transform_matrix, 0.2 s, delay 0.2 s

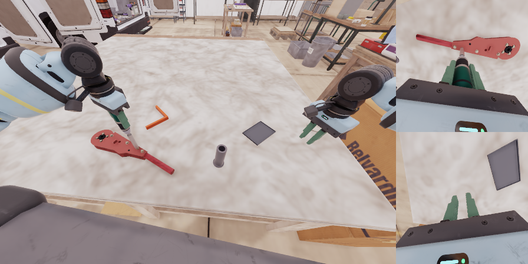R 553 -319 153, 0 1 -100, 85 53 0, 19. L 475 329 195, 0 0 -100, 36 93 0, 30. Base. Head 10 49. Camera 200 14 520, 64 11 -76, 17 -98 0
right matrix: -0.527 0.850 -0.001 0.553 0.850 0.527 0.007 -0.319 0.007 0.003 -1.000 0.153; gripper: 0.019
left matrix: -0.932 0.364 -0.003 0.475 0.364 0.932 0.003 0.329 0.004 0.002 -1.000 0.195; gripper: 0.030
base: 0.000 0.000 0.000
head: 0.173 0.857

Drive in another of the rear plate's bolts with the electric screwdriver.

left matrix: -0.932 0.363 -0.003 0.475 0.363 0.932 0.002 0.329 0.004 0.001 -1.000 0.184; gripper: 0.000
